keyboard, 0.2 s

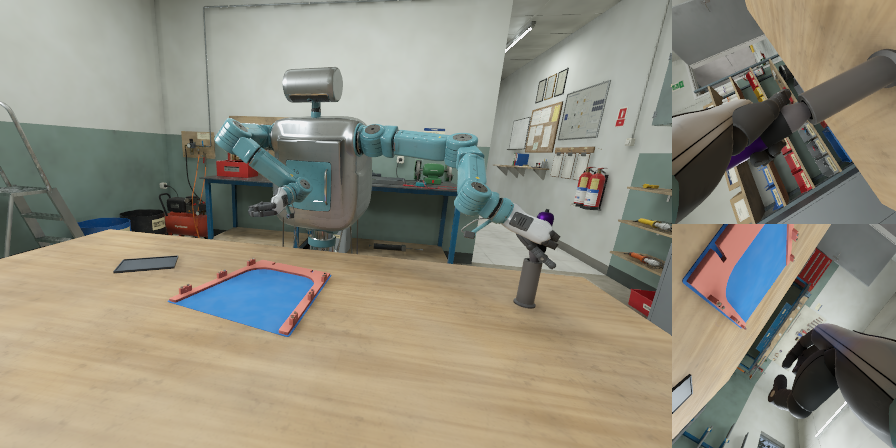R -258 195 893, -92 19 -35, 36 0 -93, 5, tips 17 32 106, 18 62 108, 6 43 74. L 537 198 707, 86 40 32, -32 -6 94, 0, tips 66 -95 79, 21 -32 79, 5 -28 67. Base. Camera 353, 1 24 97, 100 -4 0

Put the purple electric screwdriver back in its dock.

L> r1 index 2 -34 15 middle 0 -41 29
